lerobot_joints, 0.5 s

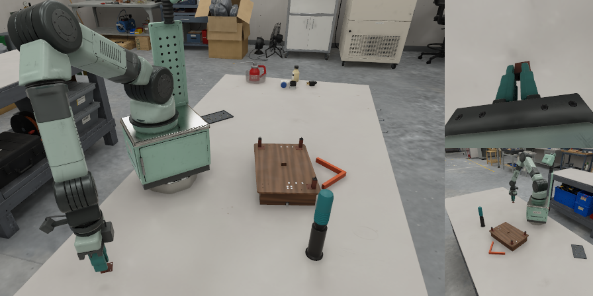R joints 53 50 19 113 -40 23 -78, 348 -295 79, 0 0 -100, -97 25 0, 12. Camera 920 -245 697, -76 39 -52, 46 89 -2
{"j1.pos": 52.7, "j2.pos": 50.0, "j3.pos": 19.3, "j4.pos": 113.3, "j5.pos": -40.0, "j6.pos": 23.3, "j7.pos": -77.7, "grip.pos": 13}

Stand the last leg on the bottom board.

{"j1.pos": 33.5, "j2.pos": 42.0, "j3.pos": 12.9, "j4.pos": 127.3, "j5.pos": -37.7, "j6.pos": 14.6, "j7.pos": -58.3, "grip.pos": 8}
